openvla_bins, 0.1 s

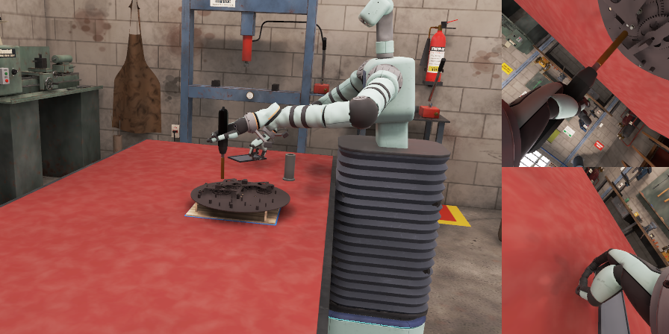R 26 -28 2056, -5 97 26, -95 4 -32, 0, tips 15 35 90, 16 45 91, 5 38 53. L -111 -87 1469, -64 31 -70, 73 -4 -68, 0, tips 20 -59 96, 16 -62 105, 4 -33 103. Base. Camera 501, 5 -97 -25

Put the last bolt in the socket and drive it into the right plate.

130 130 122 129 106 123 0 128 128 128 128 128 128 128 128 128 128 128 128 128 128 128 0 128 128 128 128 128 128 128 128 128 128 128 128
